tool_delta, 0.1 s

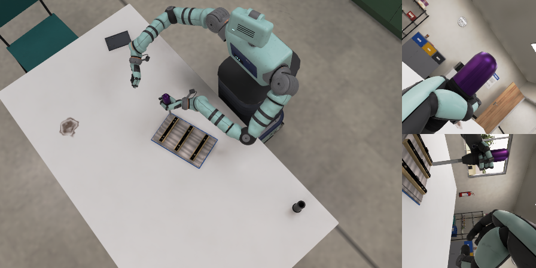R -435 1702 897, -47 72 -51, 36 -37 -86, 3, tips 14 28 91, 15 50 91, 5 37 62. L -279 1633 796, -81 -13 57, 56 7 82, 0, tips 30 -52 87, 16 -29 66, 5 -26 63. Base. Camera 1909, -4 94 34, 100 5 0

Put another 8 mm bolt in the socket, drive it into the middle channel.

R499497500500500500499t500500500i500500500m500500500 L500501503500499500500t498488493i500492476m500487482 B500470500
